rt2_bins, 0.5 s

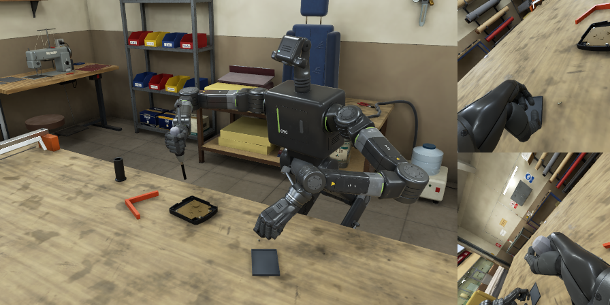R 553 -110 268, 7 100 4, 100 -7 -3, 0, tips 35 64 103, 20 37 68, 5 36 69, -9 31 65, -21 30 63. L 533 251 52, -2 -13 -99, -94 33 -2, 3, tips 18 -34 106, 18 -60 107, 6 -43 74, -10 -41 66, -21 -39 60. Base. Camera 1282 870 734, -63 -67 -39, -72 69 -2

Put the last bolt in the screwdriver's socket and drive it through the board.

0 124 113 127 121 124 131 255 128 128 128 128 128 128 128 128 128 128 128 128 128 128 128 128 131 126 149 125 126 248 128 128 128 128 128 128 128 128 128 128 128 128 128 128 128 128 128 128
